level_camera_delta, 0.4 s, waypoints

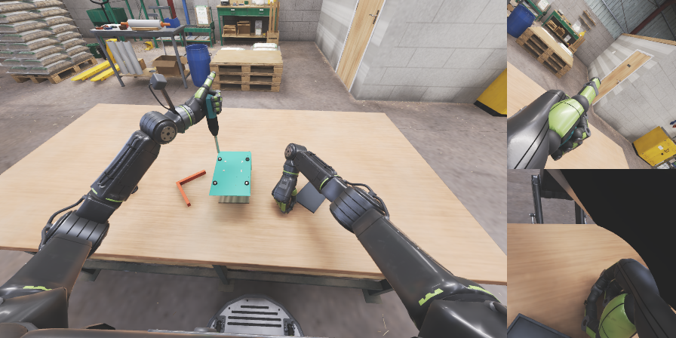R 142 612 351, 25 94 -23, -69 0 -73, 0, tips 18 39 106, 20 51 108, 7 44 64, -10 41 58, -21 40 52. L -71 246 522, 96 7 27, 27 1 -96, 0, tips 65 -96 79, 23 -33 66, 5 -32 69, -11 -30 69, -29 -45 78. Base. Head 2 47. Camera 1369, 0 73 68, 100 0 0

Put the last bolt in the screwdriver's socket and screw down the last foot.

R501484499t500503499i500497498m500500501r500501501l500500500 L500499500500500501500t500500500i500497495m500495493r500497494l500500498 B500500500 E500500
